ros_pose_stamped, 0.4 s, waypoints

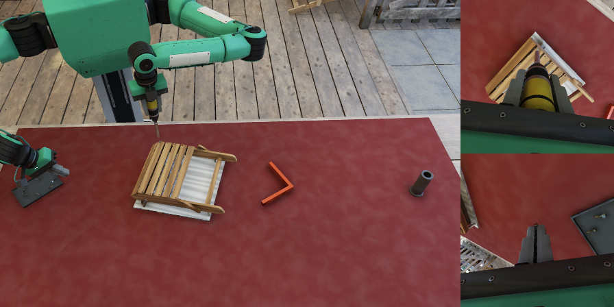R 447 -279 69, 2 55 -83, -20 -82 -54, 2. L 457 61 244, 0 0 -100, 3 100 0, 34. Base. Camera 1401 -94 1136, -58 27 -77, 41 91 1
right_pose: {position: {x: 0.4471, y: -0.2788, z: 0.0687}, orientation: {x: -0.953, y: 0.097, z: 0.018, w: 0.287}}
right_gripper: {position: 0.0017}
left_pose: {position: {x: 0.4572, y: 0.0606, z: 0.2437}, orientation: {x: -0.015, y: -1.000, z: -0.001, w: 0.001}}
left_gripper: {position: 0.0341}
base: {forward: 0.0000, left: 0.0000, turn_left: 0.000}

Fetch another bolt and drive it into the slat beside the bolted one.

right_pose: {position: {x: 0.4642, y: -0.2287, z: 0.0816}, orientation: {x: -0.903, y: -0.135, z: -0.078, w: 0.400}}
right_gripper: {position: 0.0002}
left_pose: {position: {x: 0.4570, y: 0.0611, z: 0.2439}, orientation: {x: -0.011, y: -1.000, z: 0.000, w: 0.001}}
left_gripper: {position: 0.0003}
base: {forward: -0.0002, left: -0.0005, turn_left: 0.000}
